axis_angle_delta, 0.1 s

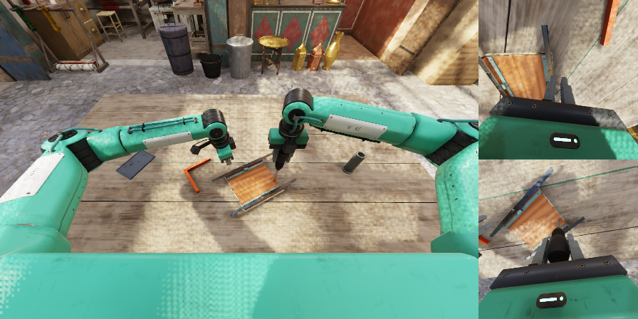R 494 -149 172, -2 0 -100, 0 -100 0, 37. L 544 45 94, 8 -15 -98, 95 29 4, 11. Base. Head 0 52. Camera 130 0 634, 61 0 -79, 0 -100 0

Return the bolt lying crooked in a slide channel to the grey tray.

right position: 0.0 0.0 -0.2; gripper: 2.8
left position: 0.7 -0.5 0.0; rotation: 0.12 0.21 0.97 24.2
base: 0.0 0.0 0.0
head: 0.1 0.0
